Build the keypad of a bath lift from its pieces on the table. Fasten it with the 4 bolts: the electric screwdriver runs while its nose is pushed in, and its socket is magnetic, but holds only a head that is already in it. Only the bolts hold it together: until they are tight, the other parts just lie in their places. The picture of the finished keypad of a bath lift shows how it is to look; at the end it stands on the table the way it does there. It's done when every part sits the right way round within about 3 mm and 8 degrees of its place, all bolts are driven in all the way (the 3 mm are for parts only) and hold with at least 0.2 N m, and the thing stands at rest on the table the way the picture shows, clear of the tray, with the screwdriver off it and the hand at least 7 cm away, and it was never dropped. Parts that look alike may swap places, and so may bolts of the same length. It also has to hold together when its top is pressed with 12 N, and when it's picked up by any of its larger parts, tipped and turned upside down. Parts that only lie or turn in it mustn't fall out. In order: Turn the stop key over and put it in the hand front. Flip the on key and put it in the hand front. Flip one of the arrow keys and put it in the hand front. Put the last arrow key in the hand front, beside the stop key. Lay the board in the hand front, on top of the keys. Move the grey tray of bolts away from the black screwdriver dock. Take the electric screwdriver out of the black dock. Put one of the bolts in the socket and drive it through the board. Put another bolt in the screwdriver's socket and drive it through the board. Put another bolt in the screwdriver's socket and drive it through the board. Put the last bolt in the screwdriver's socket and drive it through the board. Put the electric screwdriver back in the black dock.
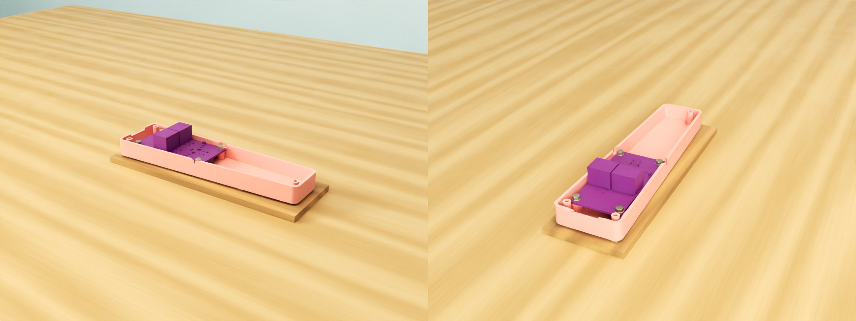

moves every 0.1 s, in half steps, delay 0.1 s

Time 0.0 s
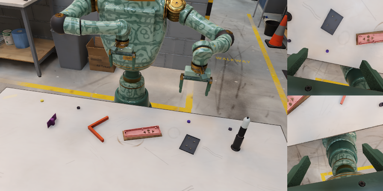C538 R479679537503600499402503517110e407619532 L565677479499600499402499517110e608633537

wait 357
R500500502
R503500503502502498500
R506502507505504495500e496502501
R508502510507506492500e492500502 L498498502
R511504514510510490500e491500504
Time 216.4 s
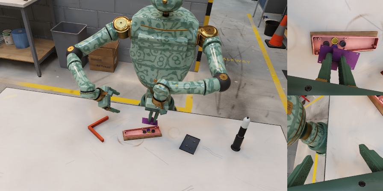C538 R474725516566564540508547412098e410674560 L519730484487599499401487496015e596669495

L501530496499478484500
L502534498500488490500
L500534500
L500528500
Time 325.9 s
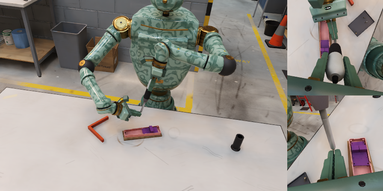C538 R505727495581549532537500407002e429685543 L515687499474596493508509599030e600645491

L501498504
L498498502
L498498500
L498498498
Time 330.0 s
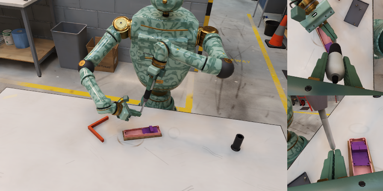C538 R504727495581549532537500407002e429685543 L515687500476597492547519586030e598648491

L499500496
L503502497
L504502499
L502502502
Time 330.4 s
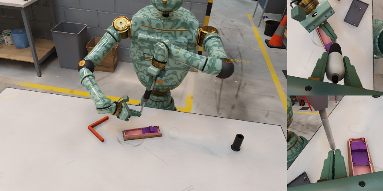C538 R505727495581549532537500407002e429685543 L515687499475597493547518586030e599649491

L500502502498506498500
L498502502493518497500
L498502502491530496500
L500502500489536496500
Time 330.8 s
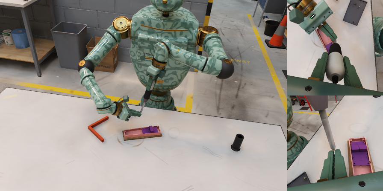C538 R505727495581549532537500407002e429685543 L515687500476597492557521580030e598649491

L500502500489538496500
L500502500489536496500
L500502500491530498500
L500502500496518499500
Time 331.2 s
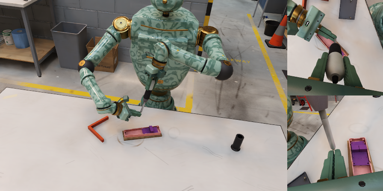C538 R505727495581549532537500407002e429685543 L515687499476597492575524561030e598652491

hold
hold
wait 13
L498502502498504498500
L498500502493518497500
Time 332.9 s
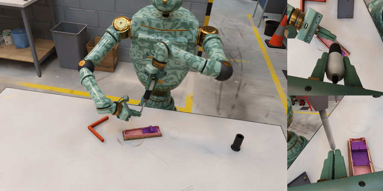C538 R505727495581549532537500407002e429685543 L515687499476597493577524559030e597652491

L500500502491530498500
L500500502489536498500e497522503
L500500500489536498500
L500500500491536496500
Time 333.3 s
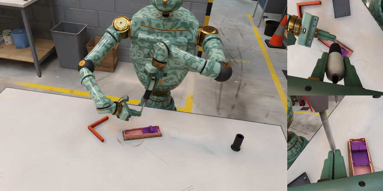C538 R505727495581549532537500407001e429685543 L516687499476597492589525539030e597655492

L500500500491532498500
L500500502494518499500
hold
hold
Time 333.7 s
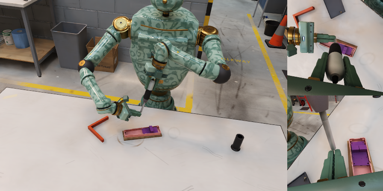C538 R505727495581549532537500407002e429685543 L516687499476597492594525521030e596656492

L500498500500500500500
hold
hold
hold
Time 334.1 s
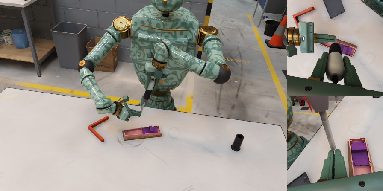C538 R505727495581549532537500407002e429685543 L516687499476597492595525521030e596656492

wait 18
R500498502500500500514
R500498502500500500510
hold
hold
hold
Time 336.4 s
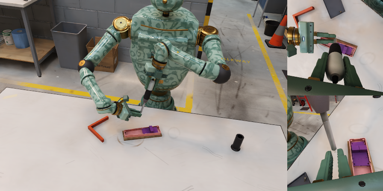C538 R505727495581549532537500407012e429685543 L516688499476597492595525521030e596656492

R498500500
R496498499 L500498502
R489492496
R484488491 L502496502500498500500
R485488477498496502500 L503494497502492498500
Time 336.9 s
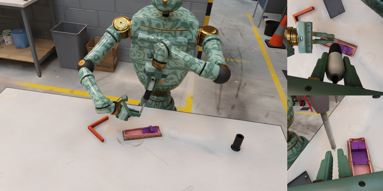C538 R502725494581549532537500407012e428684543 L516688499476597492594525521030e596656492

R492490461497490505500 L506490491503486497500
R514498450494482509500 L513486483505478497500
R538510449491476514503 L518484478505470495500
R560516467490470519500 L521482473507464492500
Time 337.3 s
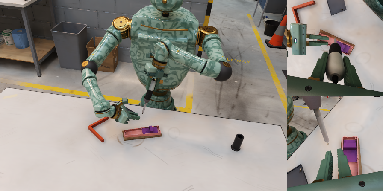C538 R505725484574555540548499412013e440680531 L518686496481598492591521537030e597651491

R574518490488468521487 L520480471509460492500
R568522510489474517500 L520480471509460492500
R556528521492480512500 L520478471509460492500
R535534521495486507500 L521478473509460492500e502464502
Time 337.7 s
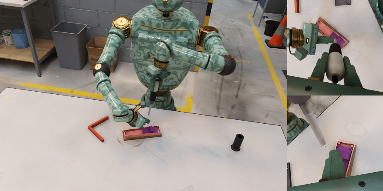C538 R518730484558565549564501423000e455679523 L522682490489599494577512563030e599642491

R519536512 L521478473506458490500
R507530505 L521480473506460490500
R503522503 L519482473509462492500
R502512502 L518500478507466494500
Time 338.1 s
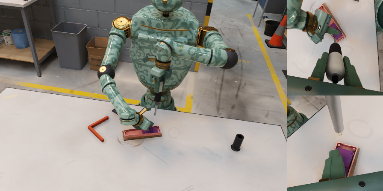C538 R521737486556566550566501425000e459682523 L527678484497600499555503583030e599634492

R502506500 L515520483505474495500
L510550490503484495500
L503572497502492498500
L500580502500496500500
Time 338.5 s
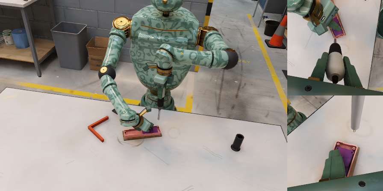C538 R521738486556566550566501425000e460682523 L529688481500600501543499590030e600639491

L502572502e503560497
L502556502
L500538502
L500518502
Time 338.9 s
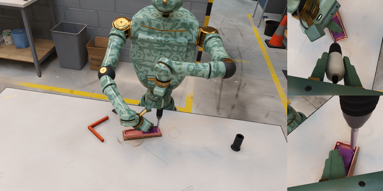C538 R521738486556566550566501425000e459683523 L529701481500600501542499591030e600649491

L500510502
hold
hold
hold
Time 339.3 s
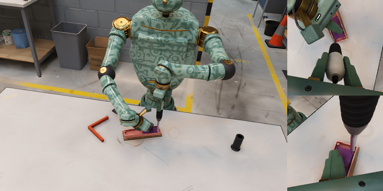C538 R521738486556566550566501425000e459683523 L529703481500600501542499591030e600650491

hold
hold
hold
hold
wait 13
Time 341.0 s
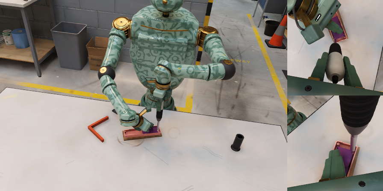C538 R521738486556566550566501425000e459683523 L529703481500600501542499591030e600650491

hold
hold
hold
hold
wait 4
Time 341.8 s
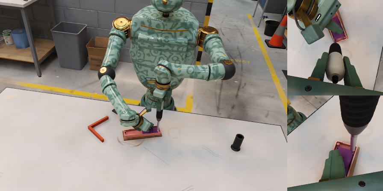C538 R521738486556566550566501425000e459683523 L529703481500600501542499591030e600650491

hold
hold
hold
hold
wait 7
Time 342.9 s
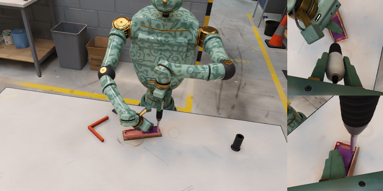C538 R521738486556566550566501425000e459683523 L529703481500600501542499591030e600650491

hold
hold
hold
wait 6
R500500502 L500498502
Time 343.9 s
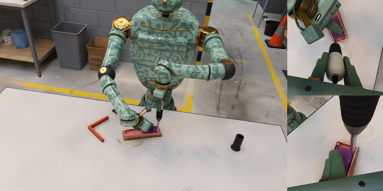C538 R521738486556566550566501425000e459683523 L529703481500600501542499591030e600650491

R500502502500500502500 L500500502
R500504502 L501502504
R500506502 L499502504
R498508502 L498502502
R498508502
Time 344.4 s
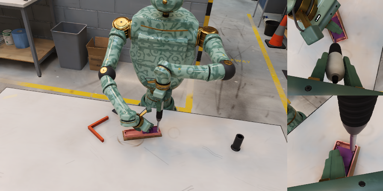C538 R521739486555567550566501425000e460683523 L529704481500600501542499591030e600651491

R498510502
R497512503
R497516503
hold
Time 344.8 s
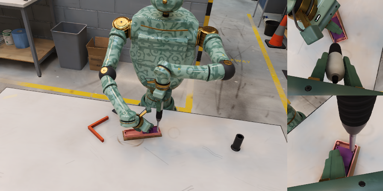C538 R521739486556566550566501425000e460683523 L529704481500600501542499591030e600651491

R497516505
hold
hold
hold
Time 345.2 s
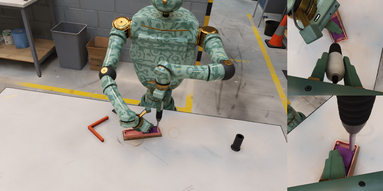C538 R521739486556566550566501425000e460683523 L529704481500600501542499591030e600651491

hold
hold
hold
hold
hold
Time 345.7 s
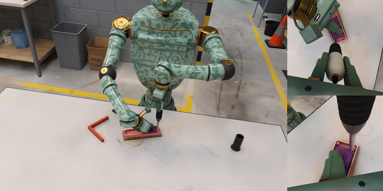C538 R521739486556566550566501425000e460683523 L529704481500600501543499591030e600651491

hold
hold
hold
hold
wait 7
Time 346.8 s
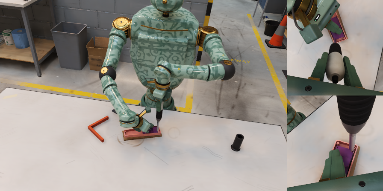C538 R521739486556566550566501425000e460683523 L529704481500600501542499591030e600651491

hold
hold
hold
hold
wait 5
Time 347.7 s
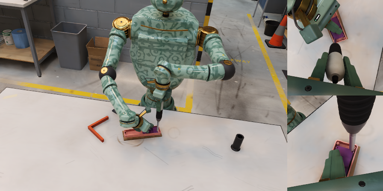C538 R521739486556566550566501425000e460683523 L529704481500600501542499591030e600651491

hold
hold
hold
hold
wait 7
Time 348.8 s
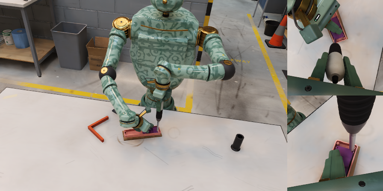C538 R521739486556566550566501425000e460683523 L529704481500600501542499591030e600651491

L500500498
L502504498
L502504498
L500504498
hold
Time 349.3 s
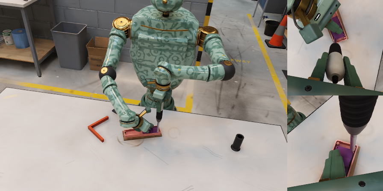C538 R521739486556566550566501425000e460683523 L529705481500600501542499591030e600652491

L500502500
L500502498
L500504498
hold
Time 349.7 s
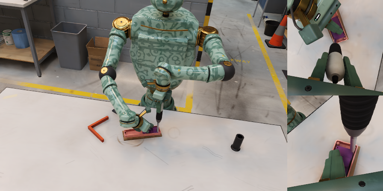C538 R521739486556566550566501425000e460683523 L529706481500600501542499591030e600652491

hold
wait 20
L500500500
L500502500
R497518505 L500504500
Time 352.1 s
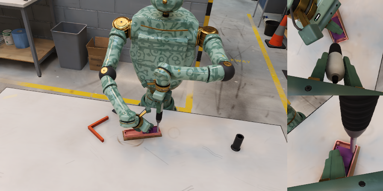C538 R521739486556566550566501425000e460683523 L529706481500600501543499591030e600653491

L500506500
L500506500
L500510500
L502512500
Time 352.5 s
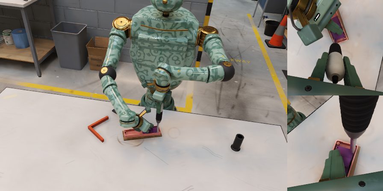C538 R521739486556566550566500425000e460683523 L529707481500600501542499591030e600653491

L502512500
hold
R497520503 L500510500
hold
